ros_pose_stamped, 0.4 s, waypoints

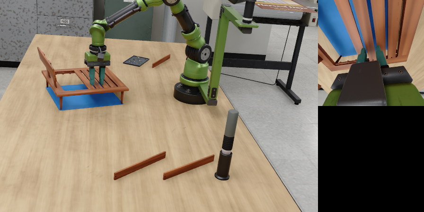R 430 88 89, -1 1 -100, -95 -32 0, 29. Camera 432 1802 748, -14 -90 -40, -99 11 10
pose: {position: {x: 0.4301, y: 0.0882, z: 0.0886}, orientation: {x: -0.814, y: 0.581, z: 0.006, w: 0.004}}
gripper: {position: 0.0294}

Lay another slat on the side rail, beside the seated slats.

pose: {position: {x: 0.4283, y: 0.0856, z: 0.1073}, orientation: {x: -0.811, y: 0.585, z: 0.006, w: 0.004}}
